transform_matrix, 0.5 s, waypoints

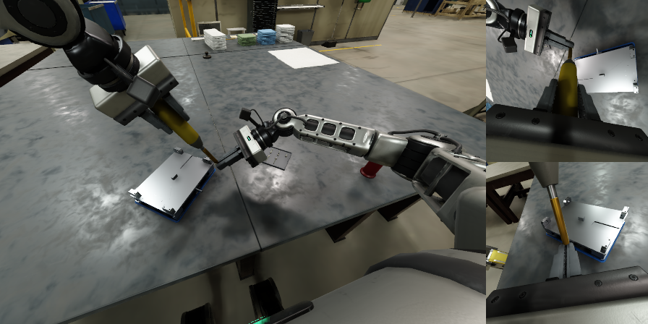R 443 -66 102, -1 88 -47, 100 1 0, 2. L 443 15 260, 29 -36 -89, -18 89 -42, 34. Base. Head -18 47. Camera 116 -25 456, 65 -21 -73, -31 -95 0
right matrix: -0.004 1.000 -0.006 0.443 0.471 0.007 0.882 -0.066 0.882 0.000 -0.471 0.102; gripper: 0.002
left matrix: -0.940 -0.178 0.291 0.443 -0.280 0.890 -0.361 0.015 -0.195 -0.421 -0.886 0.260; gripper: 0.034
base: 0.000 0.000 0.000
head: -0.317 0.818

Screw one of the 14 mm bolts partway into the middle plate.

right matrix: 0.001 1.000 -0.010 0.443 0.466 0.009 0.885 -0.072 0.885 -0.006 -0.466 0.092; gripper: 0.004
left matrix: -0.942 -0.180 0.284 0.443 -0.279 0.891 -0.359 0.014 -0.188 -0.417 -0.889 0.259; gripper: 0.000
head: -0.316 0.818
